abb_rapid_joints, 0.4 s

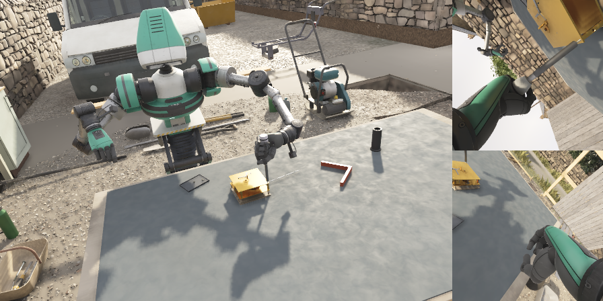R joints 40 50 0 116 63 -98 6, 501 -301 993, 0 0 -100, 94 35 0, 3, tips 17 34 106, 18 60 108, 7 43 74, -10 40 66, -21 39 59. L joints 100 40 -121 46 29 66 -24, 725 226 965, 86 -50 -2, 50 86 6, 0, tips 35 -65 102, 20 -38 68, 5 -37 68, -9 -32 64, -22 -31 61. Torso joints 202. Base. Camera 1677 -82 1563, -86 17 -47, 26 95 -14
T_ROB_R: MoveAbsJ [40.4,49.6,-0.2,116.3,62.5,-97.5,5.8], vmax, fine, tool0;
T_ROB_R: g_MoveTo 2.7;
T_ROB_R: Set_thumb [17.5,34.0,106.3];
T_ROB_R: Set_index [18.0,60.4,107.9];
T_ROB_R: Set_middle [6.7,43.2,73.7];
T_ROB_R: Set_ring [-9.6,40.3,66.2];
T_ROB_R: Set_little [-21.2,38.6,59.4];
T_ROB_L: MoveAbsJ [100.5,40.4,-121.4,46.2,28.9,66.4,-24.4], vmax, fine, tool0;
T_ROB_L: g_MoveTo 0.0;
T_ROB_L: Set_thumb [35.0,-65.3,101.9];
T_ROB_L: Set_index [19.6,-37.9,68.3];
T_ROB_L: Set_middle [5.2,-36.6,68.1];
T_ROB_L: Set_ring [-9.3,-32.0,63.7];
T_ROB_L: Set_little [-21.9,-30.8,61.0];
Set_torso [202.4];
Set_base [0.0,0.0,0.0];

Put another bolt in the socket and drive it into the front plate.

T_ROB_R: MoveAbsJ [40.3,49.6,-0.1,116.4,62.6,-97.5,5.8], vmax, fine, tool0;
T_ROB_R: Set_thumb [17.5,33.9,106.3];
T_ROB_R: Set_index [18.0,60.5,107.8];
T_ROB_R: Set_middle [6.7,43.2,73.8];
T_ROB_R: Set_ring [-9.7,40.3,66.3];
T_ROB_R: Set_little [-21.1,38.6,59.4];
T_ROB_L: MoveAbsJ [100.2,40.5,-121.4,46.2,28.7,66.5,-24.3], vmax, fine, tool0;
T_ROB_L: Set_thumb [33.9,-69.4,99.5];
T_ROB_L: Set_index [20.2,-43.9,56.4];
T_ROB_L: Set_middle [5.6,-43.6,57.1];
T_ROB_L: Set_ring [-10.7,-41.0,54.6];
T_ROB_L: Set_little [-22.6,-41.7,48.0];
